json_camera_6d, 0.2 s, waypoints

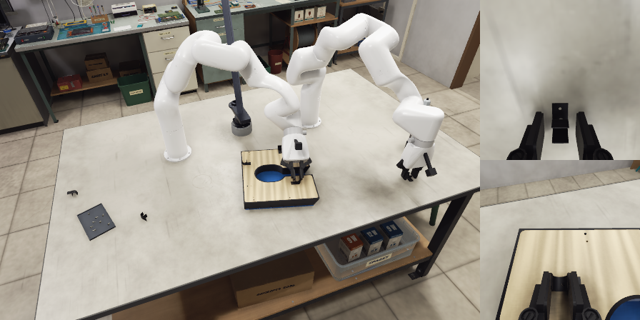R 219 52 1254, 5 96 -27, -100 6 2, 19. L 667 49 1283, 5 77 64, -99 14 -9, 34. Camera 923, -6 -77 -64
{"right": {"position": [0.219, 0.052, 1.254], "rotation": [-0.029, -0.264, -0.964, -0.998, 0.056, 0.015], "gripper": 0.019}, "left": {"position": [0.667, 0.049, 1.283], "rotation": [0.158, 0.625, -0.765, -0.986, 0.142, -0.088], "gripper": 0.034}}

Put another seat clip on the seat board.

{"right": {"position": [0.219, 0.053, 1.255], "rotation": [-0.029, -0.262, -0.965, -0.998, 0.056, 0.015], "gripper": 0.009}, "left": {"position": [0.668, 0.049, 1.283], "rotation": [0.163, 0.622, -0.766, -0.985, 0.146, -0.091], "gripper": 0.034}}
